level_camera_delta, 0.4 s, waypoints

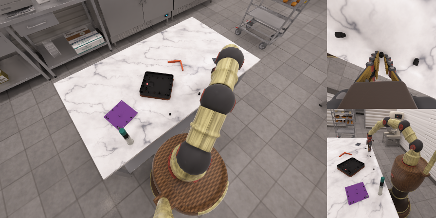R 417 954 767, 0 100 0, 37 0 93, 15. Base. Camera 983, 0 88 48, 100 0 0

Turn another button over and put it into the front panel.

R498496502498500492492
